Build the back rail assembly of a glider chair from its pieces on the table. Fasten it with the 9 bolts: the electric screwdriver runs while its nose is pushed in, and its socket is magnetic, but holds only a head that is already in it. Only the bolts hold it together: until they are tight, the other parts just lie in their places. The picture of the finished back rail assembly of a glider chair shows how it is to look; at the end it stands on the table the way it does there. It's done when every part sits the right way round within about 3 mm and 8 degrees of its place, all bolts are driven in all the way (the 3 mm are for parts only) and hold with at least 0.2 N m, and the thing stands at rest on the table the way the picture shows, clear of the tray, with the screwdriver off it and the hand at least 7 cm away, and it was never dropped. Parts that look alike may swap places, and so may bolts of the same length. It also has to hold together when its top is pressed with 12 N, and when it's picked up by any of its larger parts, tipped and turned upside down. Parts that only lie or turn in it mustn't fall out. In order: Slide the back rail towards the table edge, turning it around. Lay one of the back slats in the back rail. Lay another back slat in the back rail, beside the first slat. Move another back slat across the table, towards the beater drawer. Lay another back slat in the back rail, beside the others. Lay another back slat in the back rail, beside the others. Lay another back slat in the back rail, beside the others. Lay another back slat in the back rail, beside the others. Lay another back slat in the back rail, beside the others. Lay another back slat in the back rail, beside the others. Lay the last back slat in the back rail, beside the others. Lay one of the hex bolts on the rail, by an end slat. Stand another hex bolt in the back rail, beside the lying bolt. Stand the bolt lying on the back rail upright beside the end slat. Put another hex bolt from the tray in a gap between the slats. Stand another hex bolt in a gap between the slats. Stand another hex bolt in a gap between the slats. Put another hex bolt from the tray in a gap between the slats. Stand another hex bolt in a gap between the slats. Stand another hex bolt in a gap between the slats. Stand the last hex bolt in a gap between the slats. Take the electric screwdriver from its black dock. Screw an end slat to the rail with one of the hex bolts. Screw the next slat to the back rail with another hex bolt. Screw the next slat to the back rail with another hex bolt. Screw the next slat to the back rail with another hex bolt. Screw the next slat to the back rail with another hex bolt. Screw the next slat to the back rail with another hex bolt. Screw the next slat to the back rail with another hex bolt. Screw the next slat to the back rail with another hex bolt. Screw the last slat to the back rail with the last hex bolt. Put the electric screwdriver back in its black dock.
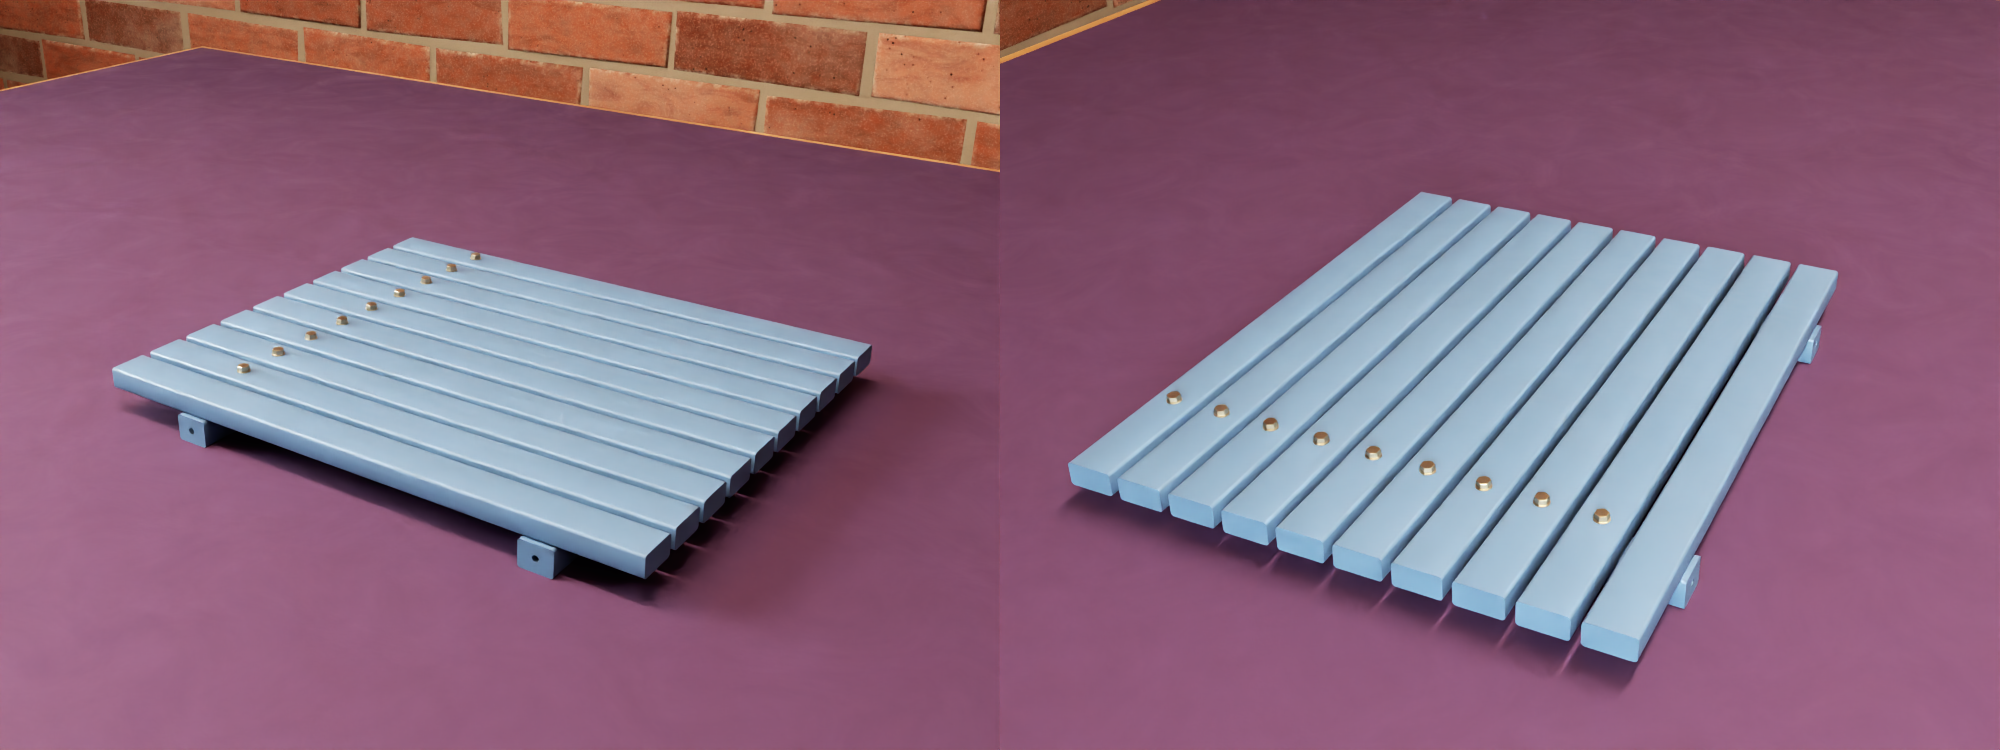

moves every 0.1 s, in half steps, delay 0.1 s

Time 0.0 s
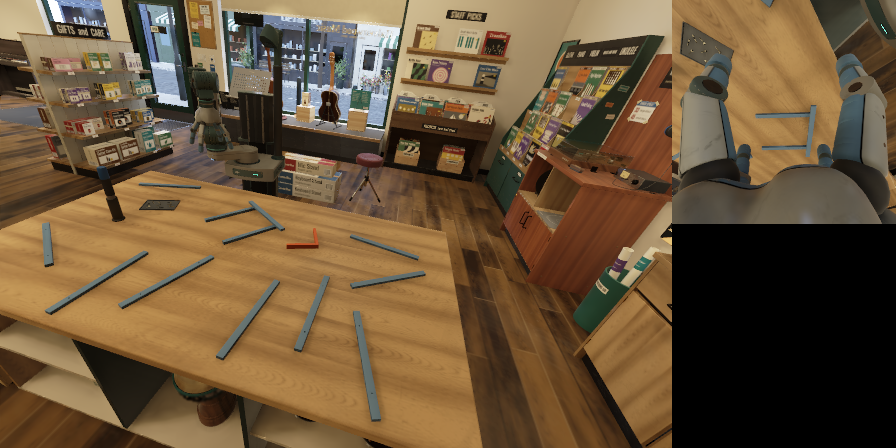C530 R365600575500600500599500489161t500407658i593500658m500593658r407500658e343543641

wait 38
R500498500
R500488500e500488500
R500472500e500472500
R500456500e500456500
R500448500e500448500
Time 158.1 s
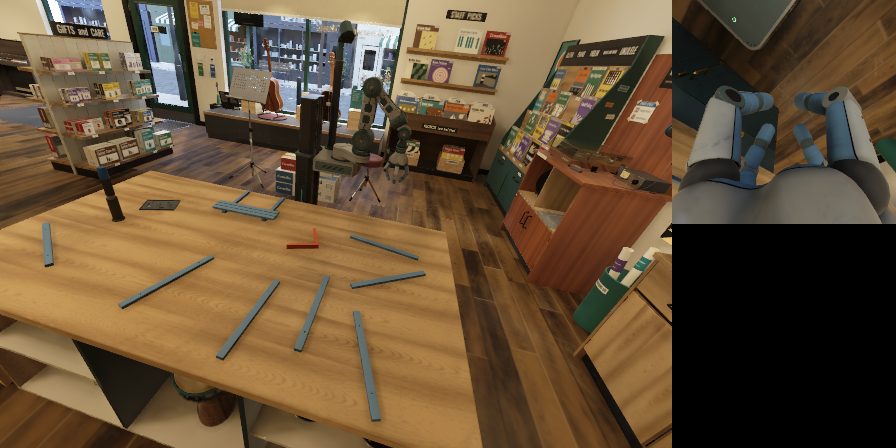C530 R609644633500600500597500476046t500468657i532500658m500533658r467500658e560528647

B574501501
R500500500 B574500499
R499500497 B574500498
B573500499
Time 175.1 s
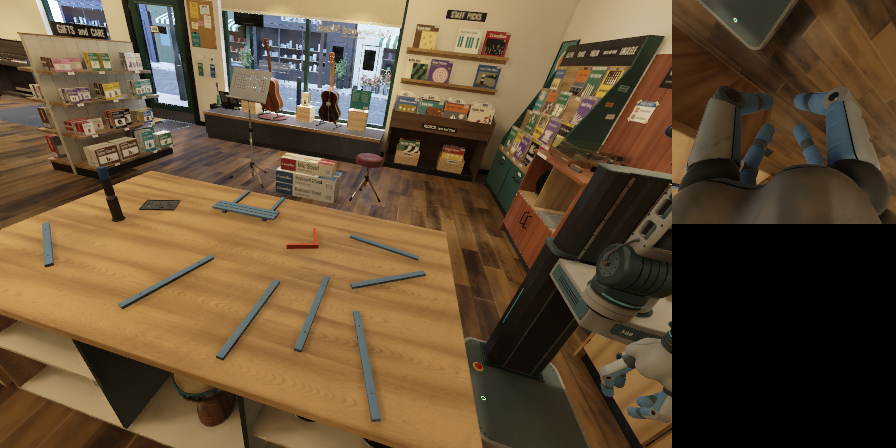C530 R673644335499600500465500406046t500468657i532500658m500533658r467500658e693528382

R483500512500506500500 B505500456
R484500514500506500500 B506500450
R486500514500506500500 B507500444
R488500512500504500500 B508500439
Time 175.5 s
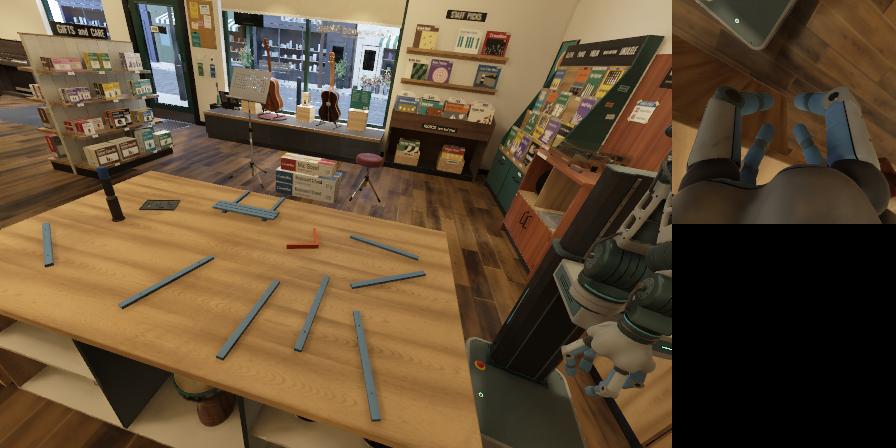C530 R658644346500600500448500415046t500468657i532500658m500533658r467500658e687528388

R489500513500504500500 B508499435
R489500513500504500500 B508499431
R492500513500504500500 B509499428
R495500511500504500500 B510499425
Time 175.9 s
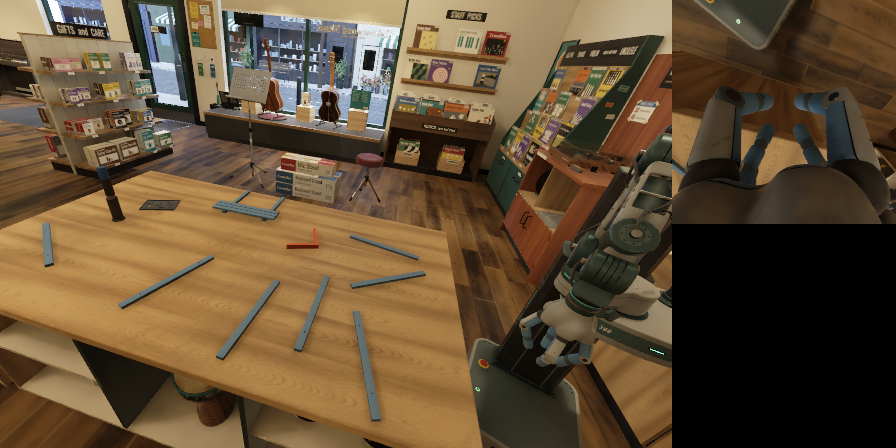C530 R641644363500600500429500429046t500468657i532500658m500533658r467500658e680528397

R495500509500504500500 B510499422
R495500510 B510499420
R497500509500502500500 B510499418
R498500506 B510499417
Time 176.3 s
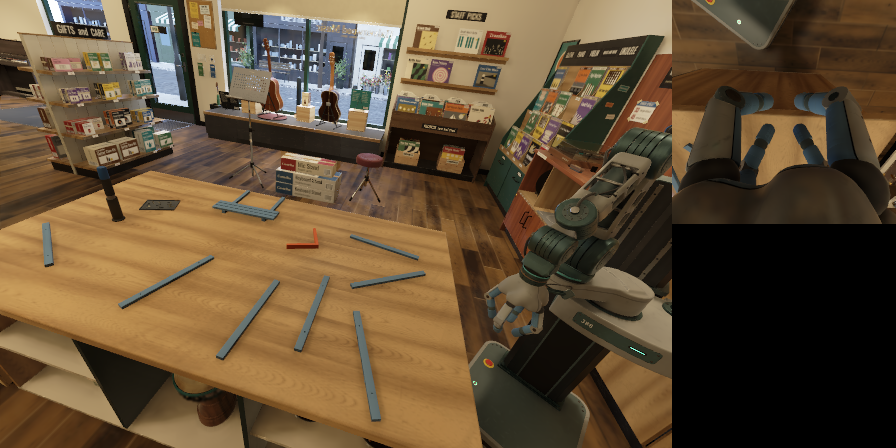C530 R628644385500600500413500450046t500468657i532500658m500533658r467500658e674528408

R499500504500502500500 B510499417
B510499418
B510499419
B510499420
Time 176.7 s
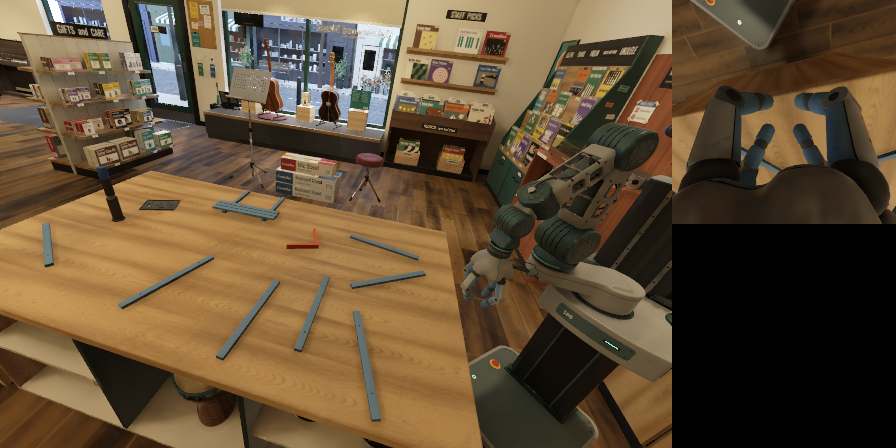C530 R622644407500600500404500472046t500468657i532500658m500533658r467500658e672528417

R499500497 B510499422
R500500494500498500500 B510499424
R500500492 B509499427
R498500491500496500500 B509499431
